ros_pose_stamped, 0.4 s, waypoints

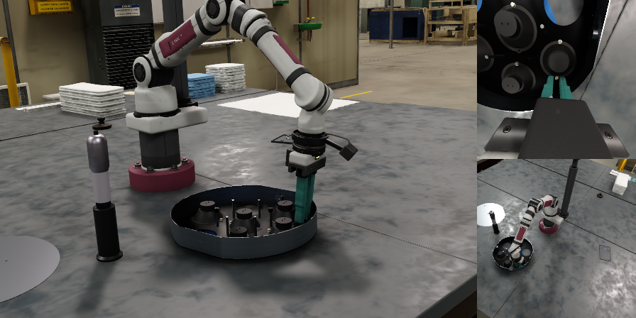R 466 27 23, -11 -3 -99, -21 98 -1, 12. Camera 1169 -741 435, -73 63 -27, 66 75 -5
pose: {position: {x: 0.4659, y: 0.0267, z: 0.0232}, orientation: {x: 0.104, y: -0.993, z: 0.009, w: 0.055}}
gripper: {position: 0.0122}

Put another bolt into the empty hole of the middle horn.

pose: {position: {x: 0.4631, y: 0.0265, z: 0.0432}, orientation: {x: 0.105, y: -0.993, z: 0.008, w: 0.056}}
